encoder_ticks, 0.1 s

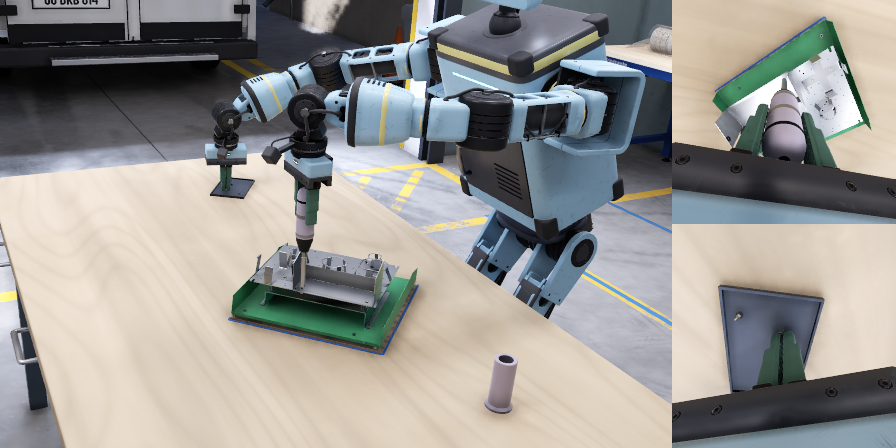R joints 95 52 -102 46 -84 65 -82, 535 -576 776, -2 -7 -100, 97 -23 0, 2. L joints 115 18 -93 54 94 -91 37, 638 166 994, -2 0 -100, 1 -100 0, 36. Torso joints 448. Base. Camera 1226 1378 1546, -44 -81 -39, -89 45 6
3125,2644,885,2576,1092,2785,1115,2,3353,2248,992,2661,3121,1015,2465,36,448,0,0,2048

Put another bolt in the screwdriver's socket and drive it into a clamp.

3138,2662,886,2611,1085,2791,1132,0,3350,2252,992,2668,3118,1018,2468,0,448,0,0,2048
